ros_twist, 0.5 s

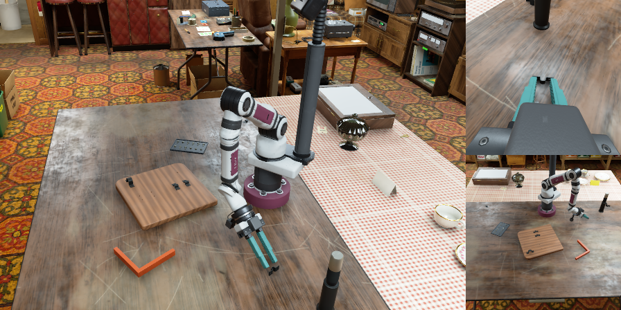R 320 170 29, 24 73 -64, 95 -32 0, 23. Camera 1142 506 932, -74 -42 -52, -51 86 3

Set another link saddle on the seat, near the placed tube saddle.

twist: {linear: {x: 0.005, y: 0.013, z: -0.022}, angular: {x: 0.02, y: 0.00, z: 0.00}}
gripper: {position: 0.023}
